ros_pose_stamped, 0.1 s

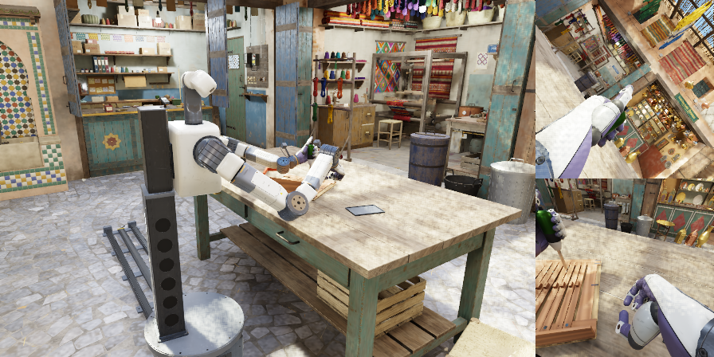R 660 -62 113, -8 49 -87, 99 17 0, 1, tips 17 35 106, 18 59 108, 6 43 74, -10 40 66, -21 39 60. L 764 178 207, 77 -59 22, -57 -81 -17, 0, tips 68 -94 79, 21 -46 88, 5 -39 81, -11 -36 77, -29 -45 78. Base. Camera -282 -1468 609, 39 88 -28, 91 -41 -1
right_pose: {position: {x: 0.6602, y: -0.0618, z: 0.1130}, orientation: {x: -0.621, y: -0.739, z: -0.168, w: 0.198}}
right_gripper: {position: 0.0015}
right_thumb: {thumb_x: 0.0174, thumb_y: 0.0347, thumb_z: 0.1062}
right_index: {index_x: 0.0182, index_y: 0.0592, index_z: 0.1076}
right_middle: {middle_x: 0.0063, middle_y: 0.0431, middle_z: 0.0736}
right_ring: {ring_x: -0.0096, ring_y: 0.0400, ring_z: 0.0657}
right_little: {little_x: -0.0214, little_y: 0.0395, little_z: 0.0596}
left_pose: {position: {x: 0.7641, y: 0.1782, z: 0.2066}, orientation: {x: 0.572, y: -0.250, z: 0.759, w: 0.187}}
left_gripper: {position: 0.0000}
left_thumb: {thumb_x: 0.0681, thumb_y: -0.0941, thumb_z: 0.0788}
left_index: {index_x: 0.0214, index_y: -0.0455, index_z: 0.0878}
left_middle: {middle_x: 0.0050, middle_y: -0.0386, middle_z: 0.0811}
left_ring: {ring_x: -0.0107, ring_y: -0.0356, ring_z: 0.0770}
left_little: {little_x: -0.0285, little_y: -0.0451, little_z: 0.0781}
base: {forward: 0.0000, left: 0.0000, turn_left: 0.000}

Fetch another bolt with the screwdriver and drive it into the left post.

right_pose: {position: {x: 0.6599, y: -0.0618, z: 0.1133}, orientation: {x: -0.621, y: -0.739, z: -0.168, w: 0.198}}
right_gripper: {position: 0.0013}
right_thumb: {thumb_x: 0.0175, thumb_y: 0.0354, thumb_z: 0.1063}
right_index: {index_x: 0.0181, index_y: 0.0591, index_z: 0.1075}
right_middle: {middle_x: 0.0062, middle_y: 0.0432, middle_z: 0.0738}
right_ring: {ring_x: -0.0096, ring_y: 0.0400, ring_z: 0.0658}
right_little: {little_x: -0.0214, little_y: 0.0395, little_z: 0.0597}
left_pose: {position: {x: 0.7626, y: 0.1798, z: 0.2015}, orientation: {x: 0.573, y: -0.250, z: 0.758, w: 0.186}}
left_thumb: {thumb_x: 0.0640, thumb_y: -0.0950, thumb_z: 0.0802}
left_index: {index_x: 0.0215, index_y: -0.0449, index_z: 0.0835}
left_middle: {middle_x: 0.0050, middle_y: -0.0397, middle_z: 0.0762}
left_ring: {ring_x: -0.0107, ring_y: -0.0364, ring_z: 0.0729}
left_little: {little_x: -0.0286, little_y: -0.0449, little_z: 0.0765}
base: {forward: 0.0000, left: 0.0001, turn_left: 0.000}
